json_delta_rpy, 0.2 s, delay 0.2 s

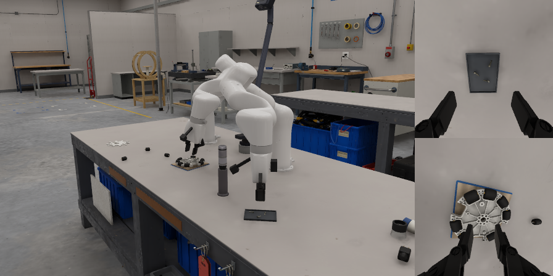R 391 29 852, 11 -24 -96, 38 -89 26, 37. L 494 676 852, -1 -1 -100, -68 -74 1, 88. Camera 1299 1582 1344, -53 -82 -24, -84 55 -2

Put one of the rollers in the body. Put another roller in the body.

{"right": {"position": {"x": 29.1, "y": -36.5, "z": -1.4}, "rotation": {"roll": 1.5, "pitch": 0.2, "yaw": -2.5}, "grip": 0.37}, "left": {"position": {"x": 0.1, "y": -0.2, "z": 0.0}}}
